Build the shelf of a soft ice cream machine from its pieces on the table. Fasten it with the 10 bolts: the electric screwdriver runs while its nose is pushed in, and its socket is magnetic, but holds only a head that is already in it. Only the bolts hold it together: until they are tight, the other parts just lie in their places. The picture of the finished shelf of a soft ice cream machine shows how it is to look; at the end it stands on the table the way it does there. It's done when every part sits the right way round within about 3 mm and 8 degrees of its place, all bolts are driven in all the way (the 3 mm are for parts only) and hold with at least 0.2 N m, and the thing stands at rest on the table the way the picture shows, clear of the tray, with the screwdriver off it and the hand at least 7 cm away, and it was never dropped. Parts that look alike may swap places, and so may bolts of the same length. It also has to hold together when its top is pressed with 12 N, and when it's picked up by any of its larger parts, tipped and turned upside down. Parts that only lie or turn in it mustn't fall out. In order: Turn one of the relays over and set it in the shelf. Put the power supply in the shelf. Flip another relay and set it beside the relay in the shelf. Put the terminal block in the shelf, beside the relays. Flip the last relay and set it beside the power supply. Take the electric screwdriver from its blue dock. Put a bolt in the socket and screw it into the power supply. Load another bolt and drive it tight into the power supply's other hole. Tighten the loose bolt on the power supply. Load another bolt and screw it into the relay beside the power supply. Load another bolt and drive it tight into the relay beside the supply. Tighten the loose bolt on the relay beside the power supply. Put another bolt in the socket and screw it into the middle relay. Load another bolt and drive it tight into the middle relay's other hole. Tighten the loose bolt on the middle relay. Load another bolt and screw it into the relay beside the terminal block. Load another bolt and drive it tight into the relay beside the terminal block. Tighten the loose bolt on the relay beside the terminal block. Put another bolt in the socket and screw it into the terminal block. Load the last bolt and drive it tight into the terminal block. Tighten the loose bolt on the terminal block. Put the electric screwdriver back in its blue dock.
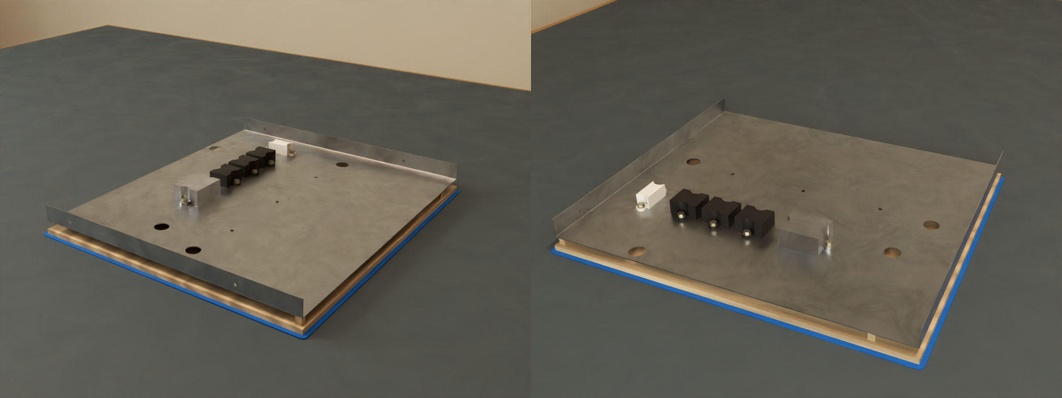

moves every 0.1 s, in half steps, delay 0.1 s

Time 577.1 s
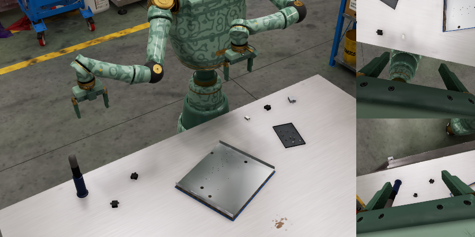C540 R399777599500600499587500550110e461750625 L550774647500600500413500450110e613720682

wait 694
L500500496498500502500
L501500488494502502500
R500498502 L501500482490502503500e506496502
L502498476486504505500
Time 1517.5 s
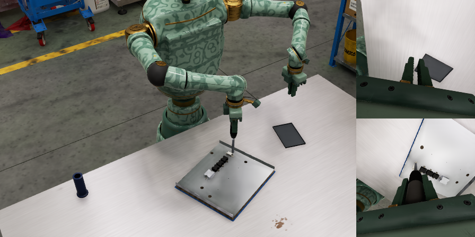C540 R541801591501600501500501400029e471730592 L614812659501600499549499413010e627742729

hold
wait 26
R500500502
R498504502
R498506500
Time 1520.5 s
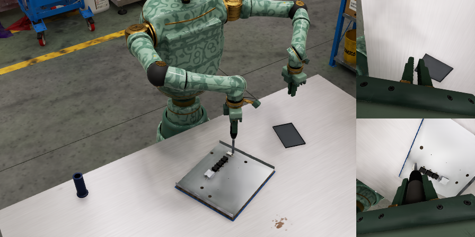C540 R541801590501600500500500400029e471730592 L614812659501600499549499413010e627742729

R498506500
R500508502
R500508502
R498506500
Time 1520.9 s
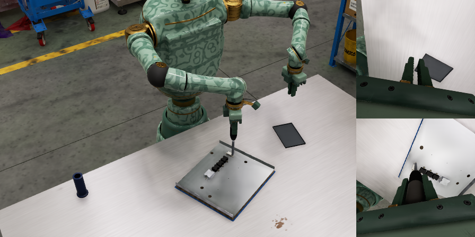C540 R541803590501600500500500400029e471731592 L614812659501600499549499413010e627742729

R498504500
R498504502
R500504502
hold
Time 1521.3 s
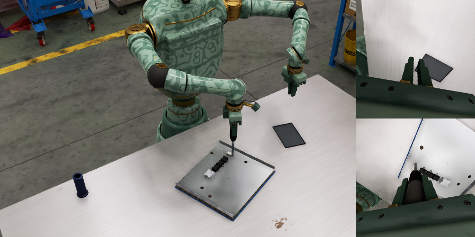C540 R541805590501600500500500400029e471732592 L614812659501600499549499413010e627742729

R498500500
hold
hold
hold
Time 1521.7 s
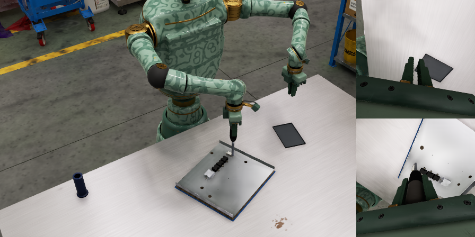C540 R541805590501600501500501400029e471732592 L614812659501600499549499413010e627742729

hold
hold
R500504500
R500506500
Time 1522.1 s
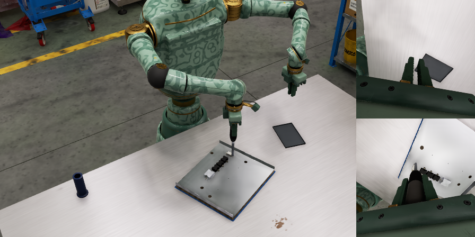C540 R541805590501600501500501400029e471732592 L614813659501600499549499413010e627742729

R500504500
R498508500
hold
R500506500
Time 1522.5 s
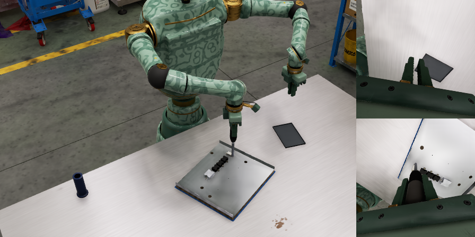C540 R541806590501600501500501400029e471733592 L614812659501600499549499413010e627742729

R500508500
hold
hold
R498508500
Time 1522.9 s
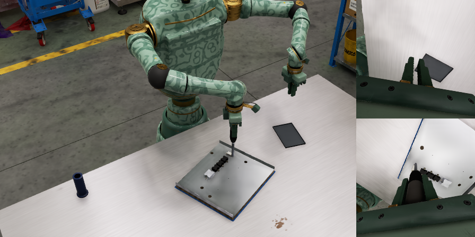C540 R541807590501600501500501400029e471733592 L614812659501600499549499413010e627742729

hold
hold
R500508500
hold
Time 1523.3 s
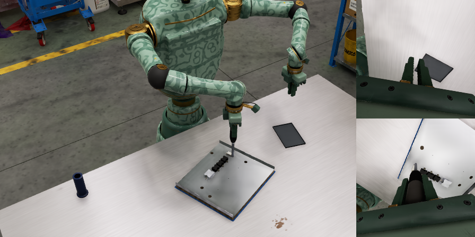C540 R541807590501600501500501400029e471733592 L614812659501600499549499413010e627742729

R498508500
hold
hold
R500510500
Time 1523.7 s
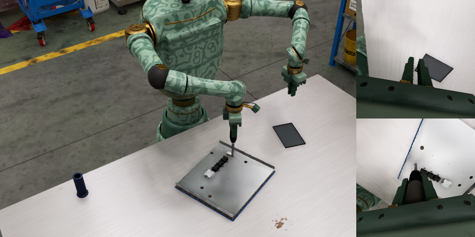C540 R541807590501600501500501400029e471733592 L614812659501600499549499413010e627742729

hold
hold
R498508500
hold
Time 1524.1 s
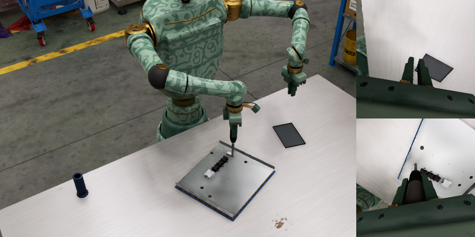C540 R541807590501600500500500400029e471733592 L614812659501600499549499413010e627742729

hold
hold
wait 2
Re504494502
hold
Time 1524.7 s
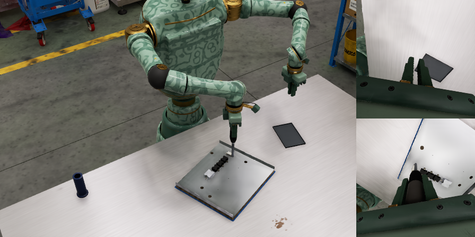C540 R541807590501600501500501400029e471733592 L614812659501600499549499413010e627742729

R500510500
hold
hold
hold
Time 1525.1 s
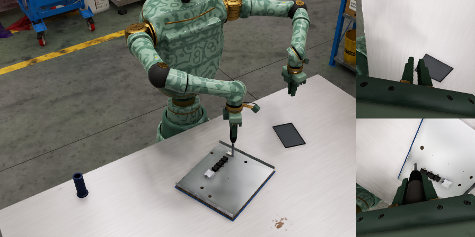C540 R541807590501600500500500400029e471732592 L614812659501600499549499413010e627742728

hold
hold
hold
hold
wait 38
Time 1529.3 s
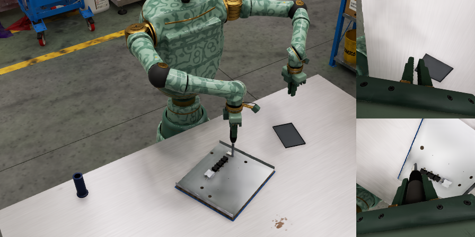C540 R541807590501600501500501400029e471732592 L614812659501600499549499413010e627742729

hold
hold
hold
hold
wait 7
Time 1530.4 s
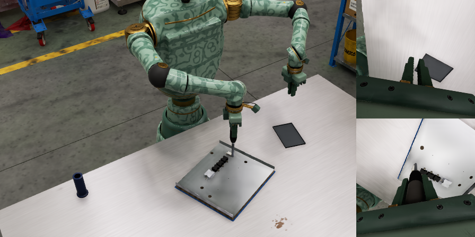C540 R541807590501600501500501400029e471732592 L614812659501600499549499413010e627742729

hold
hold
hold
hold
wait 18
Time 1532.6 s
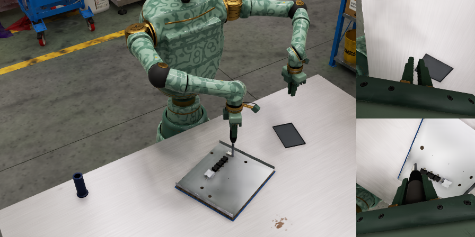C540 R541807590501600501500501400029e471732592 L614812659501600499549499413010e627742729

hold
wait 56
R498504500
R498490500
R498472500
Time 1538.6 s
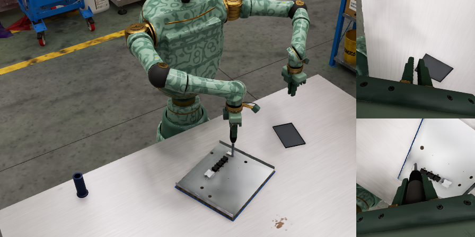C540 R541807590501600500500500400029e471732592 L614812659501600499549499413010e627742729

R496454500
R480442497
R449448489
R421458481
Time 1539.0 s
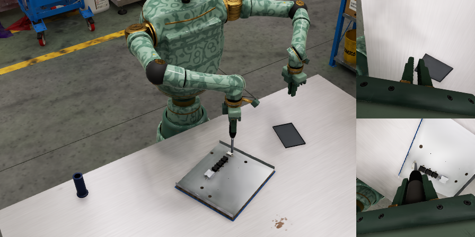C540 R539798590501600500500500400029e468726591 L615812659501600499549499413010e627742729

R407464476
R404466474
R403466476
R403466476
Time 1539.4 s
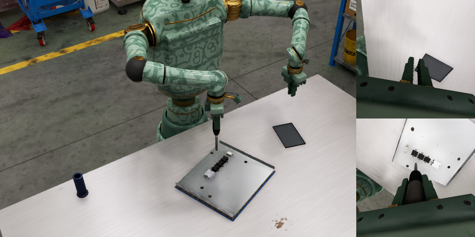C540 R521790585502600500500500400029e449721589 L614812659501600499549499413010e627742729

R403466476
R403466476
R404468474
R404470474
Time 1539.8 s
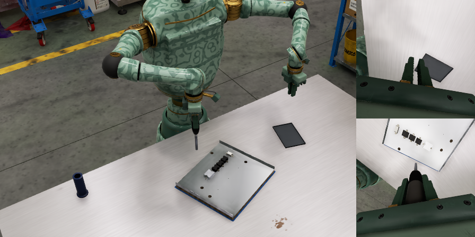C540 R500783580502600500500500400029e428717591 L614812659501600499549499413010e627742729

R402470473
R399470475
R399474475
R399480475
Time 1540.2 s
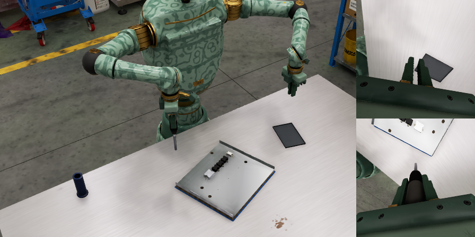C540 R478777574502600500500500400029e409717598 L614812659501600499549499413010e627742729

R399482475
R401484477
R401488475
R402492473
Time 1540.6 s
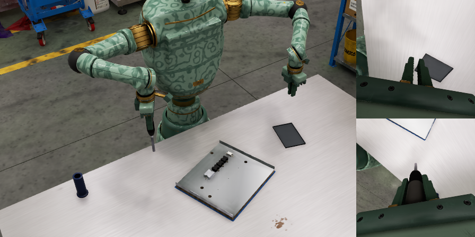C540 R457773569502600500500500400029e394721607 L614812659501600499549499413010e627742729

R402494471
R400494471
R400496471
R402498471
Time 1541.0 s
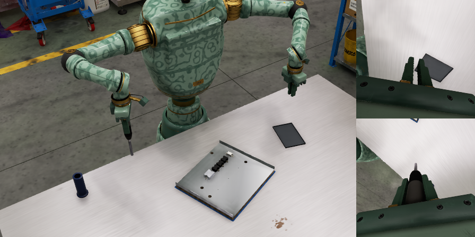C540 R435772563502600500500500400029e386727615 L614812659501600499549499413010e627742729

R400500473
R398500473
R397498475
R397498475
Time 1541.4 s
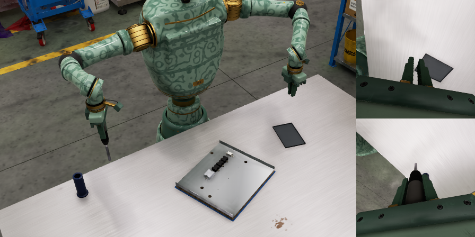C540 R414772557502600500500500400029e381731621 L614812659501600499549499413010e627742729

R398498473
R404506474
R417520479
R437532486
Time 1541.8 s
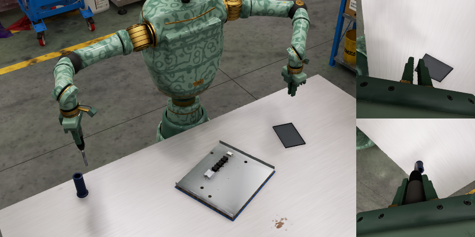C540 R392773551503600500500500400029e381732621 L614812659501600499549499413010e627742729

R466534494
R490528497
R498514500
hold
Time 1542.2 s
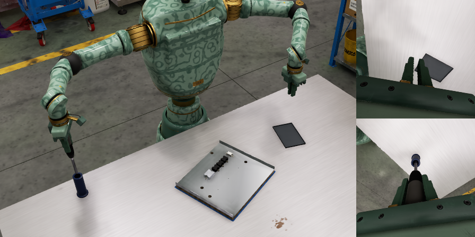C540 R383780549502600500500500400029e381732621 L614812659501600499549499413010e627742729

hold
hold
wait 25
R500504500
R500514500
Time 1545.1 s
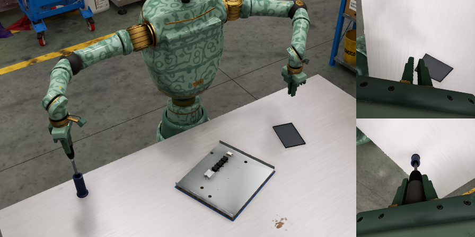C540 R383781549502600500500500400029e381733621 L614812659501600499549499413010e627742729

R500526500
R500534502
R500542502
R498550502
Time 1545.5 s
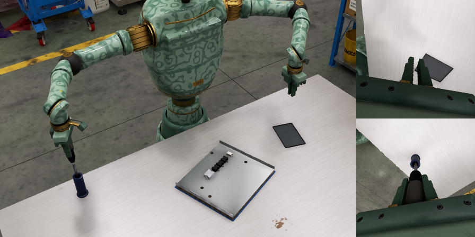C540 R383786549502600500500500400029e381733621 L614812659501600499549499413010e627742729

R498554500
R500552502
R502550502
R502548502
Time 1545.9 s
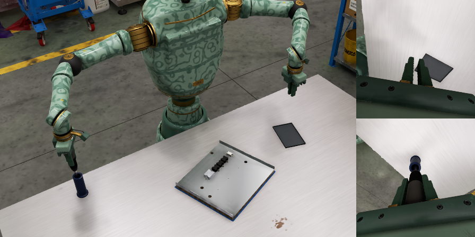C540 R383798549502600500500500400028e381734621 L614812659501600499549499413010e627742729

R502538502
R502524502
R500514502
R500510502
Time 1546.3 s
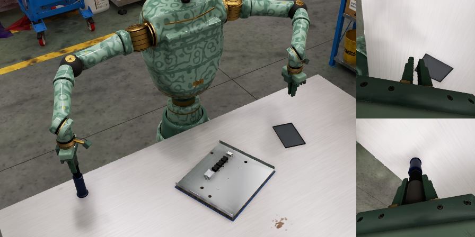C540 R383807549502600500500500400029e382734619 L614812659501600499549499413010e627742729

R500504500
hold
hold
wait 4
R498500500500500500523
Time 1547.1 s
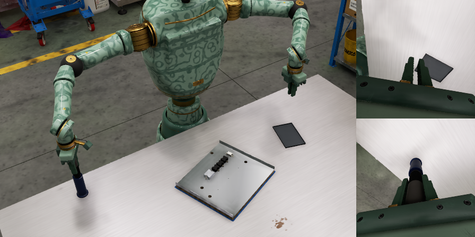C540 R384809550502600500500500400029e383734619 L614812659501600499549499413010e627742729

R498502500
hold
hold
hold
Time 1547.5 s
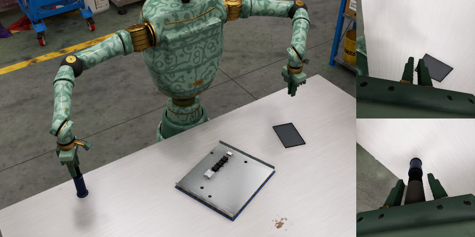C540 R383809549502600501500501400052e383734619 L614812659501600499549499413010e627742728

R500492500
R500482500
R500466502
R498450504
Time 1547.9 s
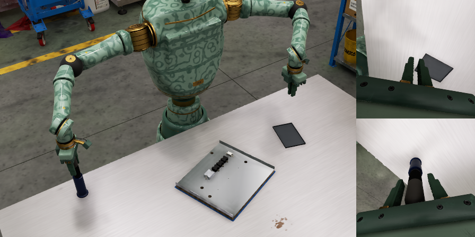C540 R383806549502600500500500400052e382734619 L614812659501600499549499413010e627742728

R498440504
R500438502
R500438500
R500438500
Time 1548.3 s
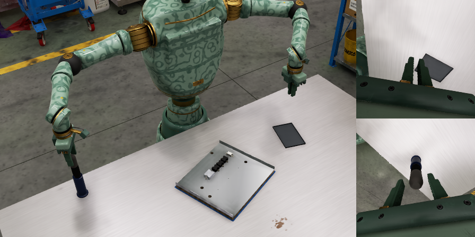C540 R383793550502600500500500400052e380734622 L614812659501600499549499413010e627742729

R500448500
R502462502
R502478500
R500492500
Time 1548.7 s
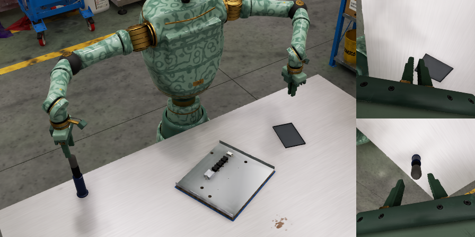C540 R383783550502600500500500400052e380733622 L614812659501600499549499413010e627742729

hold
hold
hold
hold
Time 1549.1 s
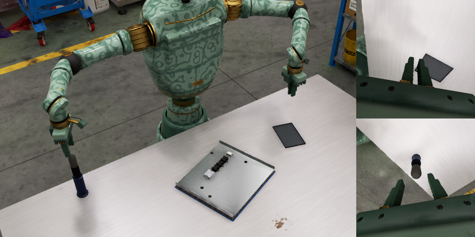C540 R383783550502600500500500400052e380733622 L614812659501600499549499413010e627742728

hold
hold
hold
hold
